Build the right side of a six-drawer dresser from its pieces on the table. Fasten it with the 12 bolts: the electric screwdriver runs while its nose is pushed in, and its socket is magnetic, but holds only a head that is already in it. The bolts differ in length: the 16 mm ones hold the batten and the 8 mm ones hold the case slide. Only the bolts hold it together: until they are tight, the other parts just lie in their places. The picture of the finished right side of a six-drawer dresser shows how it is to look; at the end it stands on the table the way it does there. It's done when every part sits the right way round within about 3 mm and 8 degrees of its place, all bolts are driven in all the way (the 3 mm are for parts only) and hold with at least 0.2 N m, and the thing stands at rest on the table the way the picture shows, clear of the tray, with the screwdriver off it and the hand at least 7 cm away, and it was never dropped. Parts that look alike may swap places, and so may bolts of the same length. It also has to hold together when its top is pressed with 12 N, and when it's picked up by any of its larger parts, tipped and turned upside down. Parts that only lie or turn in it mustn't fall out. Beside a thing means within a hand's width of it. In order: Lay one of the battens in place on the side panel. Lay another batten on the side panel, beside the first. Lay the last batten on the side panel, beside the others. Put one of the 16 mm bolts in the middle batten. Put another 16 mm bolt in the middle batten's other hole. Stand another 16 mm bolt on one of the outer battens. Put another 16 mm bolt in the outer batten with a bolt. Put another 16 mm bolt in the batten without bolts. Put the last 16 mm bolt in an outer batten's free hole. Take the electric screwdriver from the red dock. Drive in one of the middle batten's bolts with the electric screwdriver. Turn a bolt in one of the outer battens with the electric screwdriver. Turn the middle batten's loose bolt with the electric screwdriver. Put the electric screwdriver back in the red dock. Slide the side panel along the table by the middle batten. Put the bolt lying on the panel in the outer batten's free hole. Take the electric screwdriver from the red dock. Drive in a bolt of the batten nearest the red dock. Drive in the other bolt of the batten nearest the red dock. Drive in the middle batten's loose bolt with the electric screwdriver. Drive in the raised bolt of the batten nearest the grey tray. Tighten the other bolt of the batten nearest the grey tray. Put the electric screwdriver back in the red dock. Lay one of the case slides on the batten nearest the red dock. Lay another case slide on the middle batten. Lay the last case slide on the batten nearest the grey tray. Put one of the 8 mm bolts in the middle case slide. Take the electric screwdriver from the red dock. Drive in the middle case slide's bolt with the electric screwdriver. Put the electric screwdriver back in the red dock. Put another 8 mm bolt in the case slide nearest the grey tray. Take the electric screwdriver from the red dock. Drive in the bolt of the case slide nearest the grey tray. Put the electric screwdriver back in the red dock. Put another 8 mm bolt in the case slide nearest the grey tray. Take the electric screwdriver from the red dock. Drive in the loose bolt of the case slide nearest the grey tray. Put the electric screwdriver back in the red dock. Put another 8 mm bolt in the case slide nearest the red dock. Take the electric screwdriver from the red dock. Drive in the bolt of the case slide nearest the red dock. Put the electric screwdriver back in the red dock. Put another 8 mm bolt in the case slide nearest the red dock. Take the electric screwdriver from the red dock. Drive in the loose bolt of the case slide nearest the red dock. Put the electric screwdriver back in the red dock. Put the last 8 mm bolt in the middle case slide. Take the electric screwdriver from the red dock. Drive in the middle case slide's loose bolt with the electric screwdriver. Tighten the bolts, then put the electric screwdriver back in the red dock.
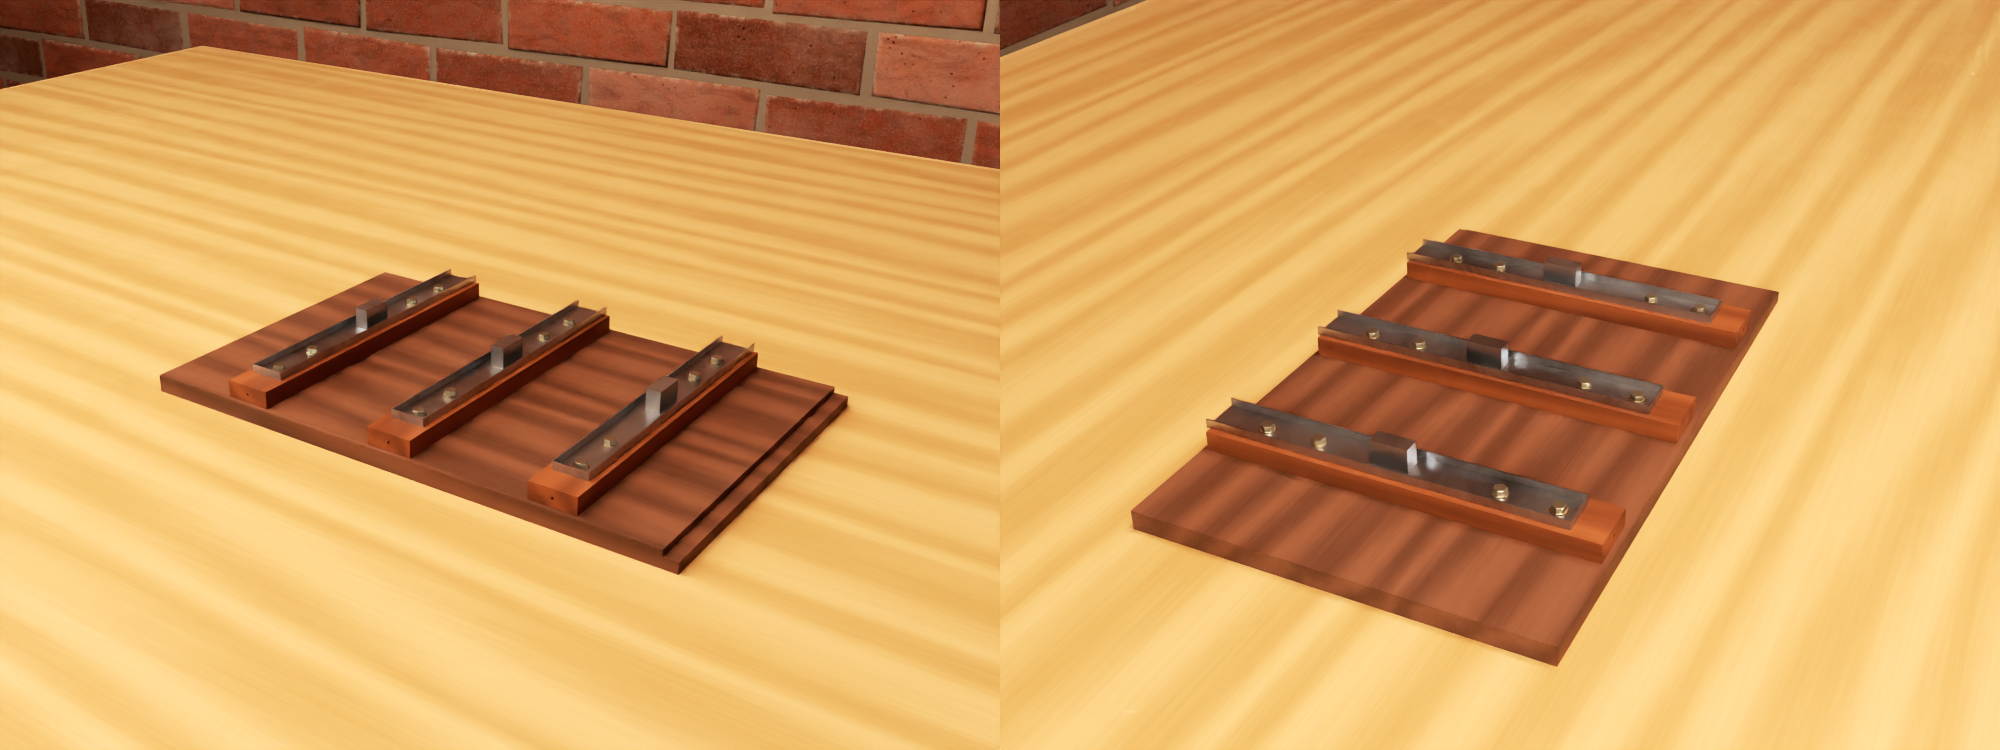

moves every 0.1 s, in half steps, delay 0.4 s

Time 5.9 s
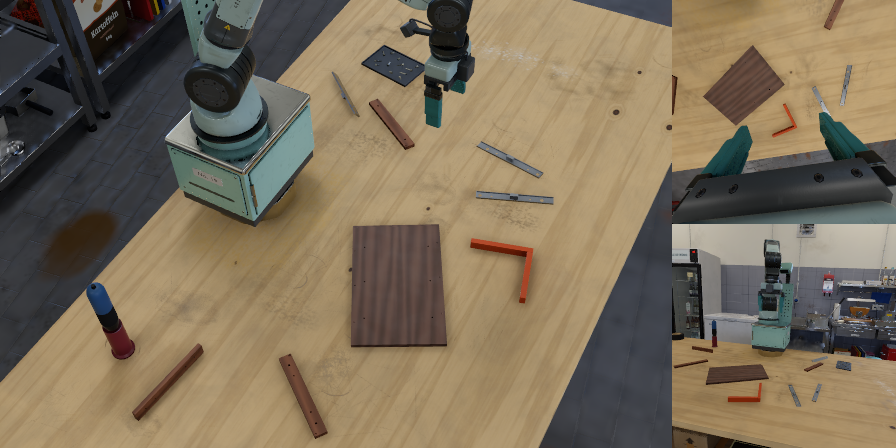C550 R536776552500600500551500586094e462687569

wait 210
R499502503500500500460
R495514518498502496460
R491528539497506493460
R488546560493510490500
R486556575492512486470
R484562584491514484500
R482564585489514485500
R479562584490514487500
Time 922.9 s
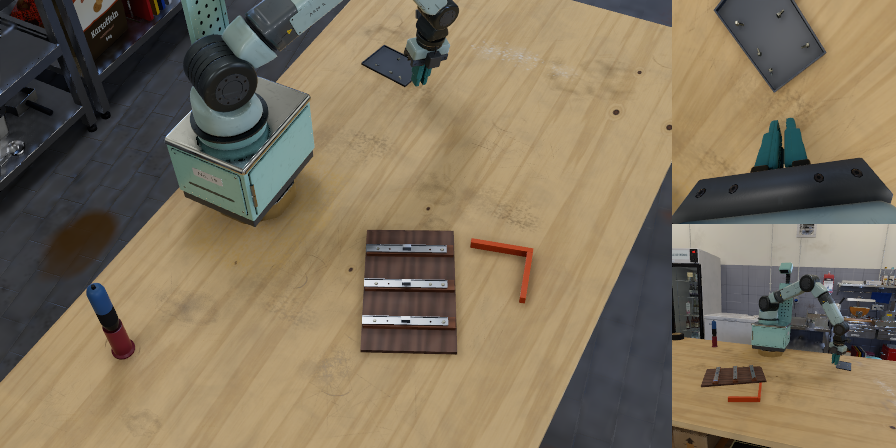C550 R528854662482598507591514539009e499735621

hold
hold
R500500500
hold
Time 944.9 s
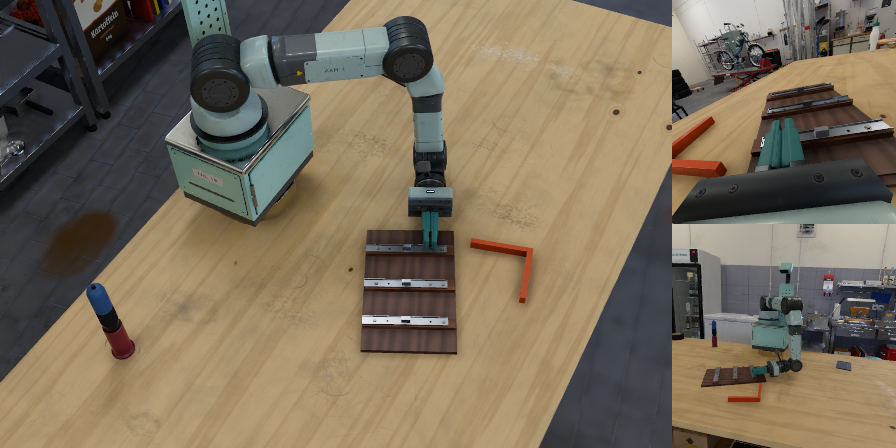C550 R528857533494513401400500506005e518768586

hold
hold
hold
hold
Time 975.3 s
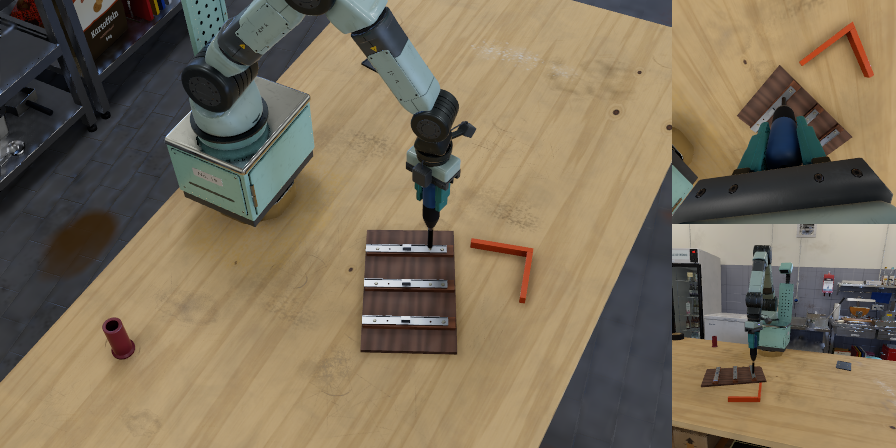C550 R528822533500600501577501436036e480701552

R500508500
hold
hold
R500506500
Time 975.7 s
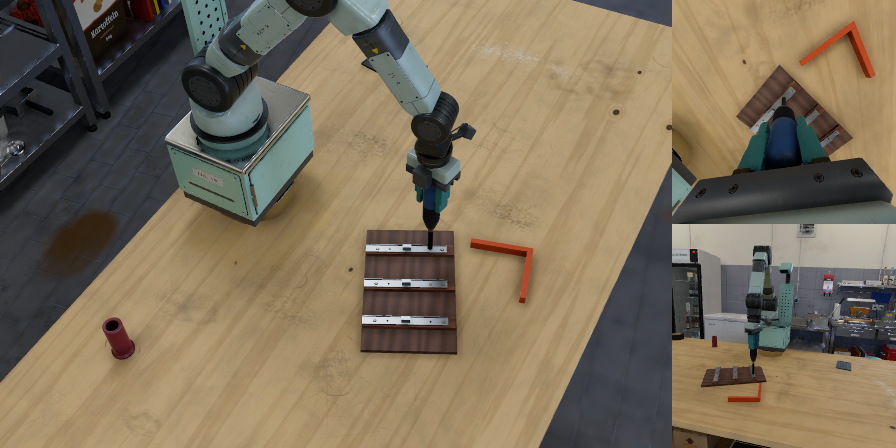C550 R528823533500600501577501436036e481701551

hold
hold
R498506501
hold
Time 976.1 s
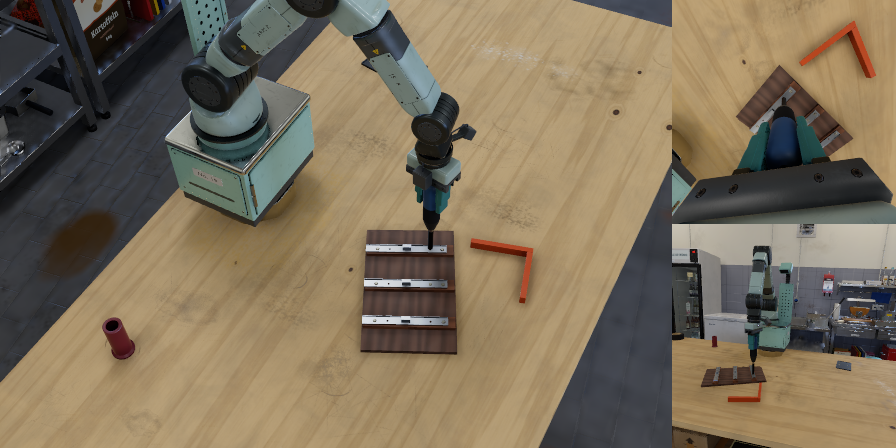C550 R529824533500600501576501436036e481702551

R500506500
hold
hold
hold
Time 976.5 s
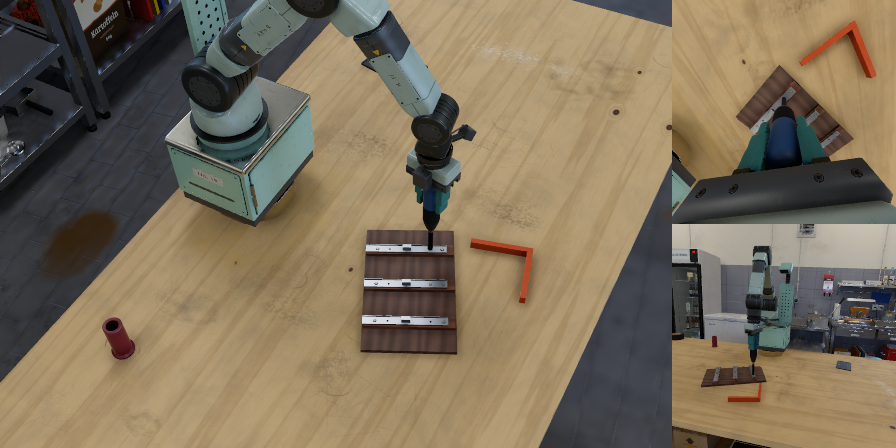C550 R528824533500600501577501436036e481702551

hold
hold
hold
hold
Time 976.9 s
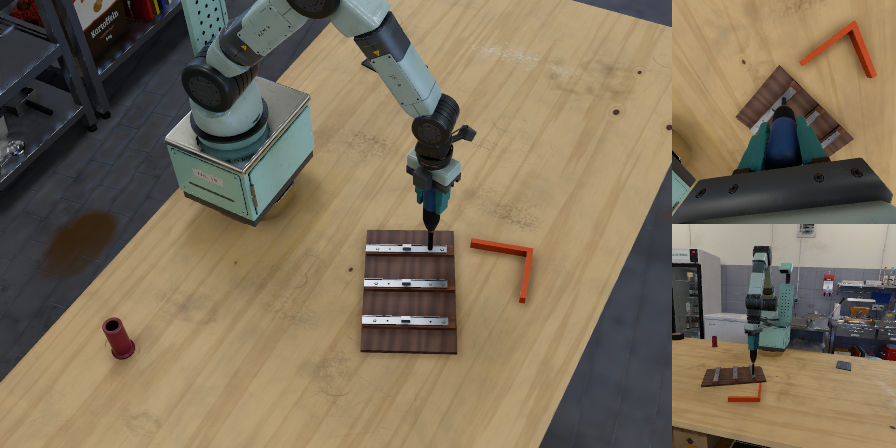C550 R529824533499600501577501436036e481702551

Re517502532
hold
R501506502
hold
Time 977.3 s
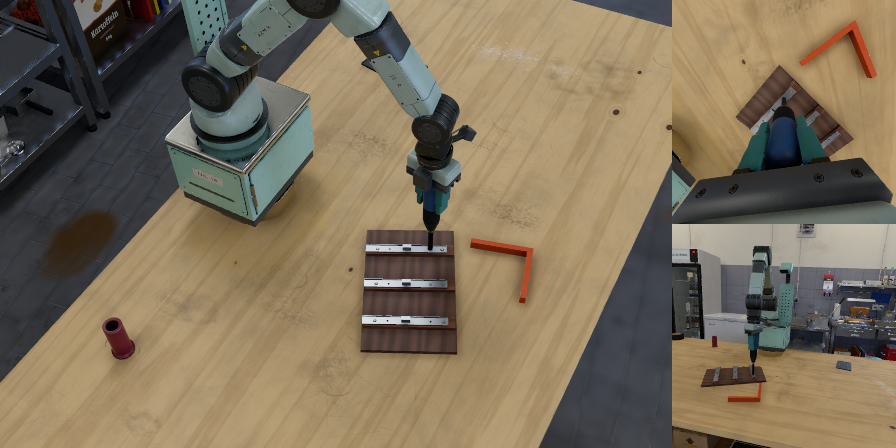C550 R529824533499600501577501436036e481702551

hold
hold
hold
R498506501
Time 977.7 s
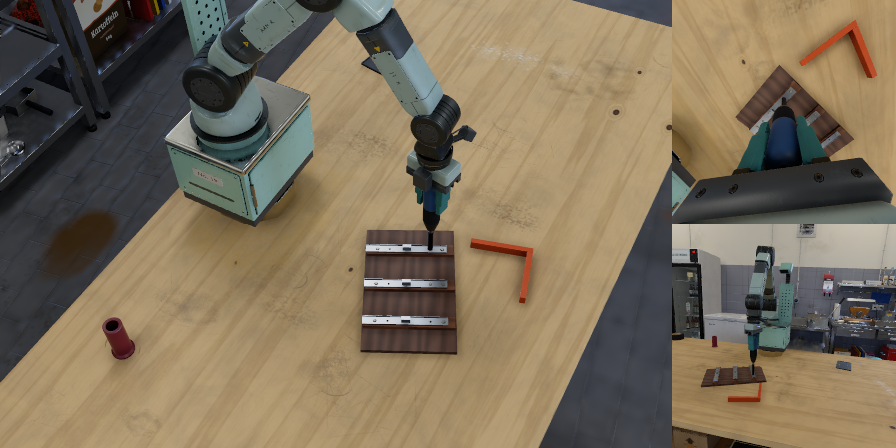C550 R529825533499600501576501436036e483702555

hold
hold
R500506500
hold
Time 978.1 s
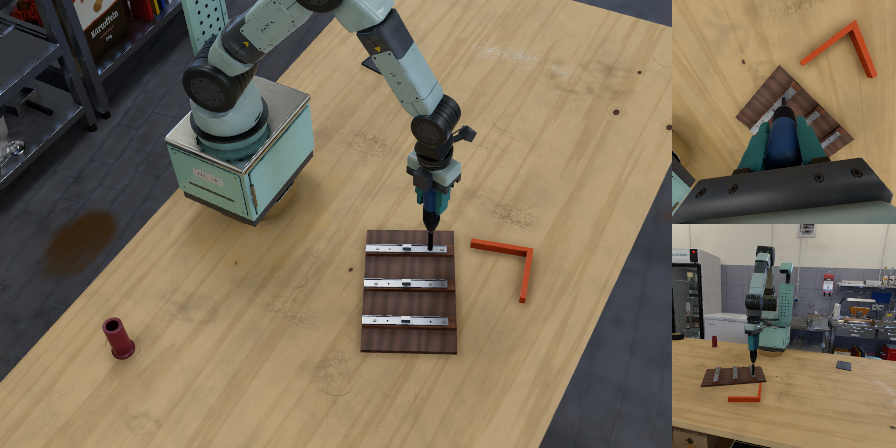C550 R529825533499600501576501436036e483702555

hold
hold
hold
R500506500
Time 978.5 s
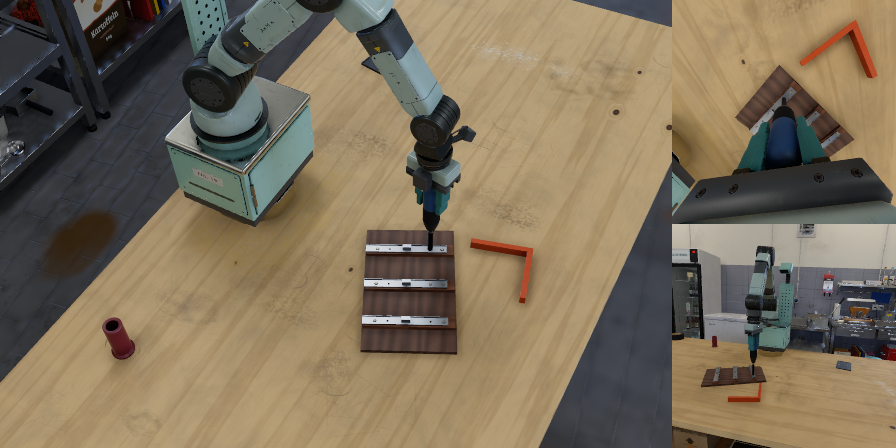C550 R529825533500600501577501436036e483702555

hold
hold
R498506501
hold
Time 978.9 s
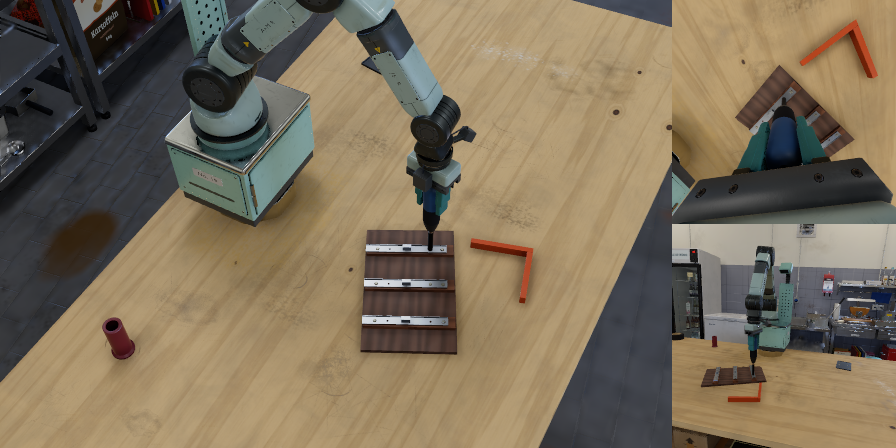C550 R529825533499600501577501436036e484702555

hold
R500506500
hold
hold
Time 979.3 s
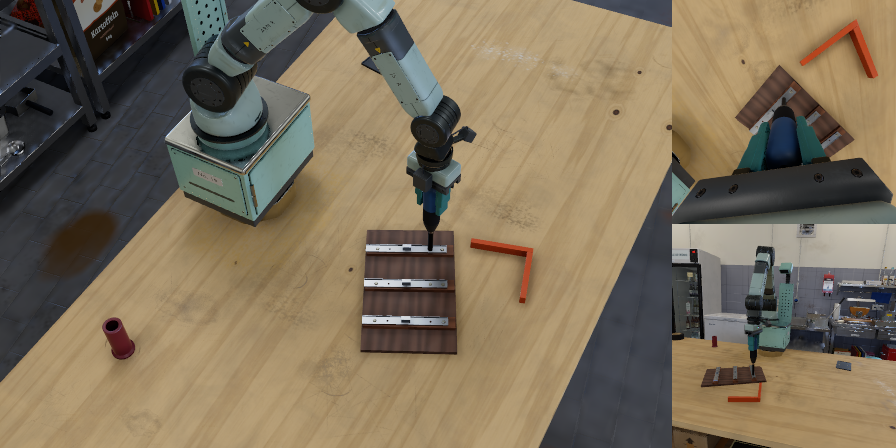C550 R529825533500600501577501436036e484703555

hold
hold
hold
hold
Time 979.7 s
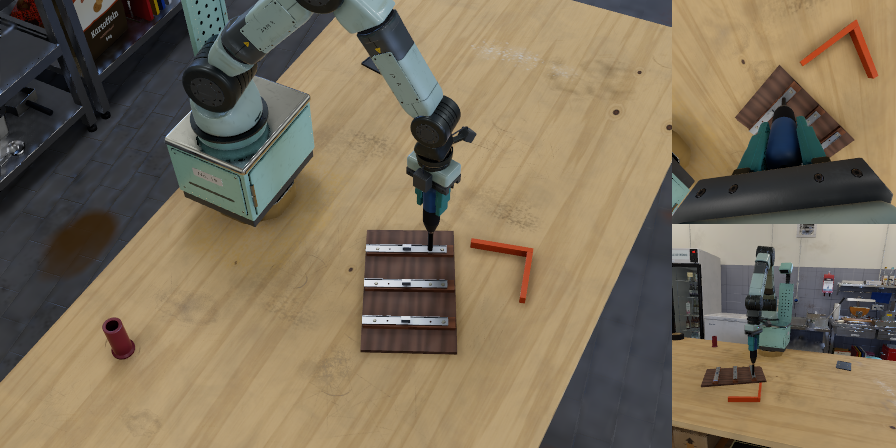C550 R529825533499600501577501436036e484703555

hold
hold
hold
hold
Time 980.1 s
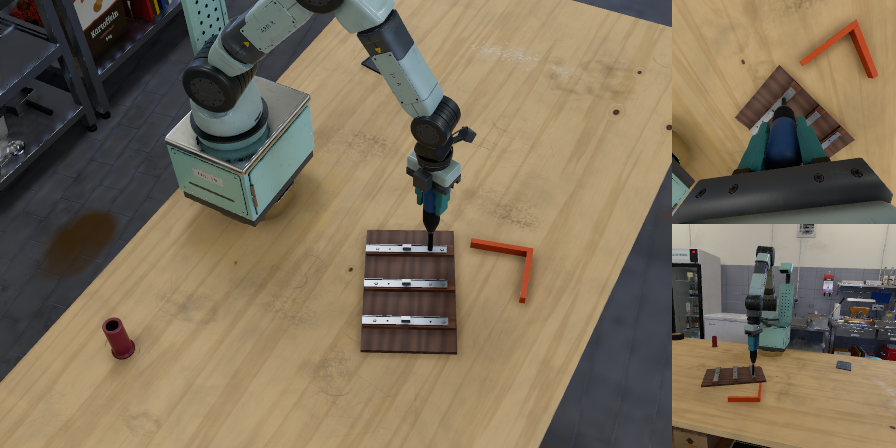C550 R529825533499600501577501436036e484703555

Re522508543
hold
hold
hold
